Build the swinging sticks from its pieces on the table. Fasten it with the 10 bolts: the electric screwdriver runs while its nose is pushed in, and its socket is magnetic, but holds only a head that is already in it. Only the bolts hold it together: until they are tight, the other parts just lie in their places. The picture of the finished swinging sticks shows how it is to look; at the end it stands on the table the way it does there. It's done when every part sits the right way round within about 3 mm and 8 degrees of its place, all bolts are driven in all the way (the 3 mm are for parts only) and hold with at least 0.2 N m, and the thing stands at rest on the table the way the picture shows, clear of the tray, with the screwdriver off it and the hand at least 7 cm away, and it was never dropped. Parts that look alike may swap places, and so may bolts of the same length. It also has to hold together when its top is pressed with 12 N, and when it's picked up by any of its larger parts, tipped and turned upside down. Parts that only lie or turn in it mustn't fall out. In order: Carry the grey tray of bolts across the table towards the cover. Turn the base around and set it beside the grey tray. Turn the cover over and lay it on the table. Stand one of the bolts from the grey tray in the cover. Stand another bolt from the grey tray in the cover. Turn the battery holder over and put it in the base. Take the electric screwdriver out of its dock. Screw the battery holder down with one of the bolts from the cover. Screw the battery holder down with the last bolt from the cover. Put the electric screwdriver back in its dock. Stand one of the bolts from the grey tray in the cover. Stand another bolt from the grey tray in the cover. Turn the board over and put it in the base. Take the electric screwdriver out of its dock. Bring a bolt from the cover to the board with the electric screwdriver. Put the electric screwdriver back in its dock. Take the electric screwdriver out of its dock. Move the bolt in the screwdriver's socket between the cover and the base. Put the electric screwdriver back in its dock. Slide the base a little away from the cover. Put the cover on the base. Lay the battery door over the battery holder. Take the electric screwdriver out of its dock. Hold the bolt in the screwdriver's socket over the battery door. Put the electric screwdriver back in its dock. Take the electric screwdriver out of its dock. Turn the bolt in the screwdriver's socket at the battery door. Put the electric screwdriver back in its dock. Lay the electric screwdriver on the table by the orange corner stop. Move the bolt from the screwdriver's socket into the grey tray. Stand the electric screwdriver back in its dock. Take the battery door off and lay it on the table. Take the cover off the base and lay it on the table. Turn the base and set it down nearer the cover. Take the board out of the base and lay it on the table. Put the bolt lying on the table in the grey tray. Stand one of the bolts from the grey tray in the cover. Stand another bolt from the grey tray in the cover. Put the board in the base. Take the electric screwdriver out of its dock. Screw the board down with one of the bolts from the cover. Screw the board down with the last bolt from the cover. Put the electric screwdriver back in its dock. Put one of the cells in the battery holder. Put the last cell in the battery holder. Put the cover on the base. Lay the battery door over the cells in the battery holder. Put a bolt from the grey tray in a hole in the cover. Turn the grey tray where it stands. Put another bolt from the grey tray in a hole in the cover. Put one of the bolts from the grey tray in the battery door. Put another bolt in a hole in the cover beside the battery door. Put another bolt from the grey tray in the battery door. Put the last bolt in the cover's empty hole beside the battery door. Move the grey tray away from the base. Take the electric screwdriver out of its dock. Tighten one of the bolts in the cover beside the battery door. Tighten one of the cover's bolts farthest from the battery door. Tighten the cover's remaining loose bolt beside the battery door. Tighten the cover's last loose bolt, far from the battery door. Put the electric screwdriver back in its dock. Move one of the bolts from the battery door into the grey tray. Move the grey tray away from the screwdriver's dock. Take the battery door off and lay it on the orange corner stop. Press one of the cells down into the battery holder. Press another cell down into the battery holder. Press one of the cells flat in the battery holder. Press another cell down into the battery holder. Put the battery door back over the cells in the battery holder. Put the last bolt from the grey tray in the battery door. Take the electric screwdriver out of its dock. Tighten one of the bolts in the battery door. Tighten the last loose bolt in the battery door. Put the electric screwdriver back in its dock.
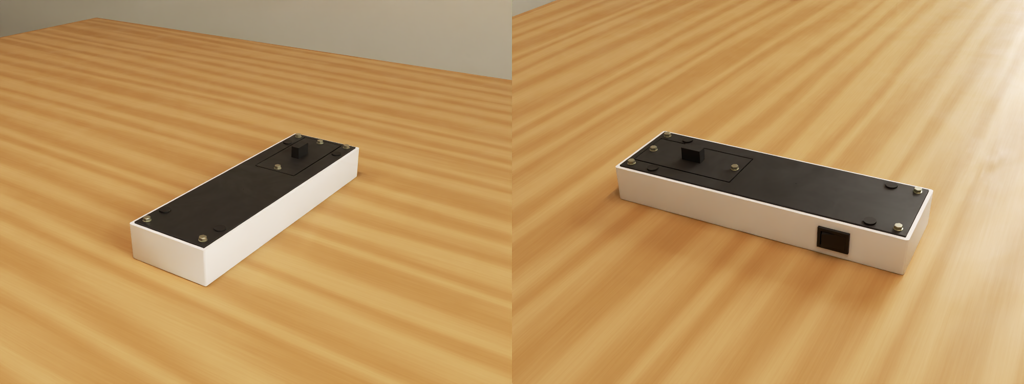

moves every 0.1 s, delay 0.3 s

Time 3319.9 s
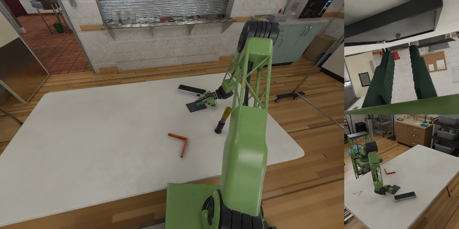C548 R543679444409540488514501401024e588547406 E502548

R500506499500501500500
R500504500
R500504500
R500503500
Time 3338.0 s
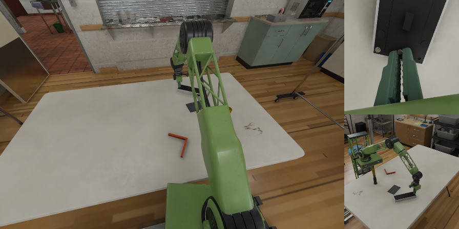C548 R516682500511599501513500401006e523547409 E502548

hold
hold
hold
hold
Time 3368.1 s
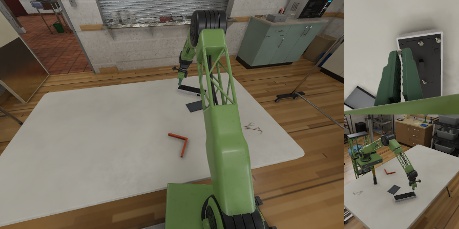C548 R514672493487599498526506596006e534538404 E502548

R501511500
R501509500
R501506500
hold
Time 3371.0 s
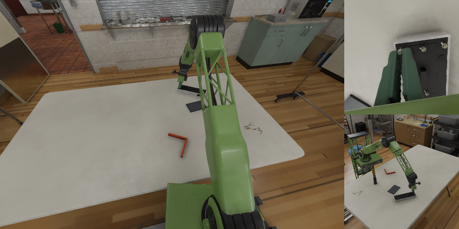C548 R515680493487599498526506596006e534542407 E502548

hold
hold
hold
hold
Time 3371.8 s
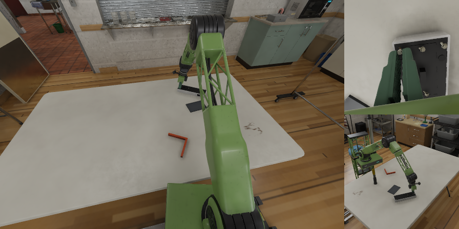C548 R515680493487599498526506596006e534542407 E502548

R500499499
R500498499
hold
R500500501
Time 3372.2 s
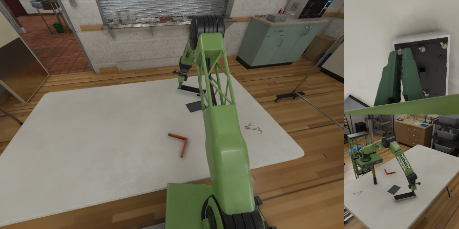C548 R515680493487599498526506596006e534542407 E502548

hold
R499501501
R499503500
hold
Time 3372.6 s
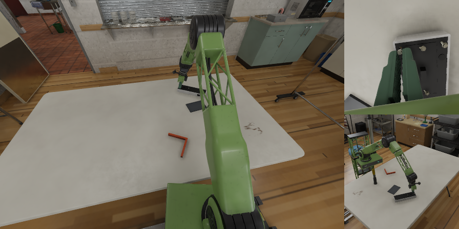C548 R515680493487599498526506596006e534542407 E502548

R500502500
hold
hold
hold
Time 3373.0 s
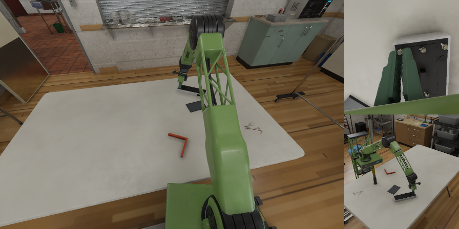C548 R515680493487599498526506596006e534542407 E502548

hold
hold
hold
hold
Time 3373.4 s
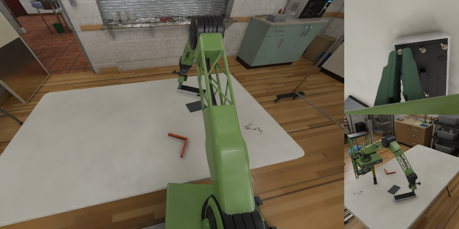C548 R515680493487599498526506596006e534543407 E502548

hold
R500501500
R500499500
R500497500
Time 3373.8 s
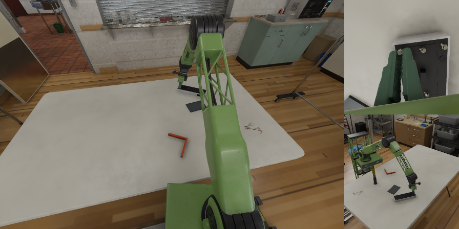C548 R515680493487599498526506596006e534543407 E502548

hold
hold
R499501499
R499502499
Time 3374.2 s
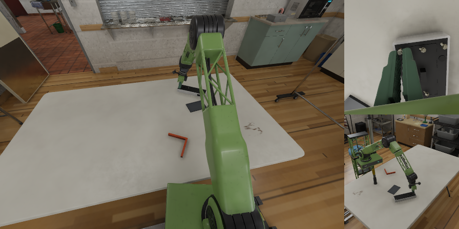C548 R515680493487599498526506596006e533542407 E502548

R500503500
R500503500
hold
hold
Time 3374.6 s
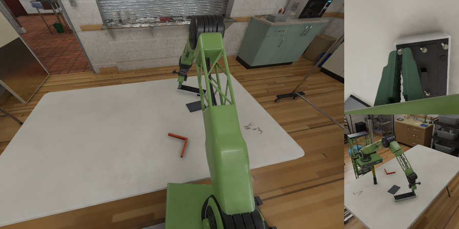C548 R515680493487599498526506596006e533542407 E502548

hold
hold
hold
hold
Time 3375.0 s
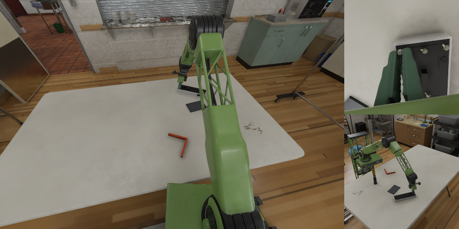C548 R515681493487599498526506596006e533543407 E502548

hold
hold
hold
R500502500
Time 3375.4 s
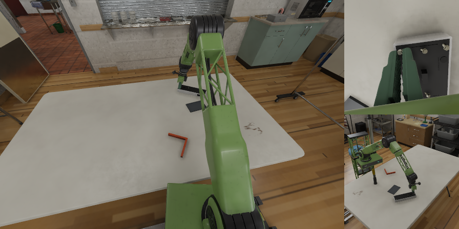C548 R515681493487599498526506596006e533543407 E502548

R500503500
R500503500
hold
hold
hold
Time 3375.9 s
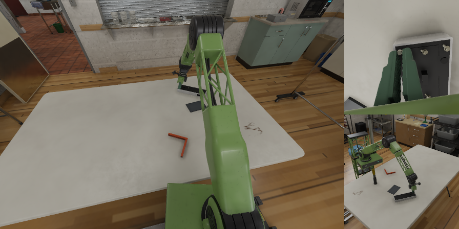C548 R515681493487599498526506596006e533543408 E502548

hold
hold
hold
hold
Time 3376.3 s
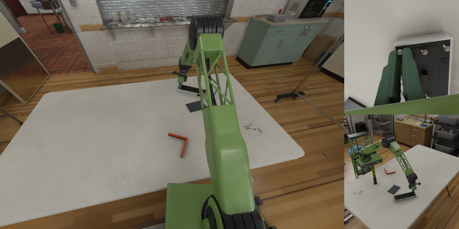C548 R515682493487599498526506596006e533543408 E502548

hold
hold
hold
hold
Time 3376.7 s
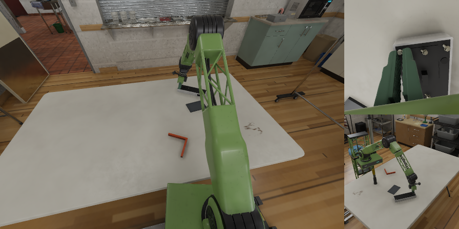C548 R515682493487599498526506596006e533543408 E502548

hold
hold
hold
hold
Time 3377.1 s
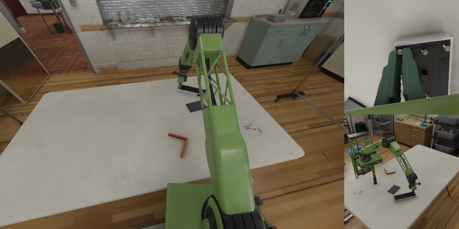C548 R515682493487599498526506596006e533543408 E502548

hold
hold
hold
hold
